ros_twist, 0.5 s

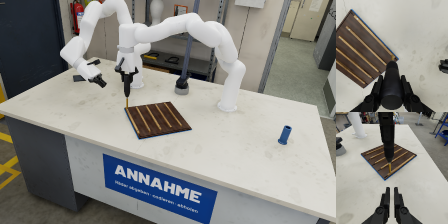R 415 -364 157, 1 85 -53, 100 0 1, 8. L 403 -206 219, 2 1 -100, 0 -100 -1, 35. Camera 1533 415 805, -81 -26 -52, -35 93 7

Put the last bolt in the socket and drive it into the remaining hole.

right_twist: {linear: {x: 0.000, y: 0.000, z: 0.000}, angular: {x: 0.00, y: 0.00, z: 0.00}}
right_gripper: {position: 0.009}
left_twist: {linear: {x: 0.000, y: 0.002, z: -0.008}, angular: {x: 0.00, y: 0.00, z: 0.00}}
left_gripper: {position: 0.000}
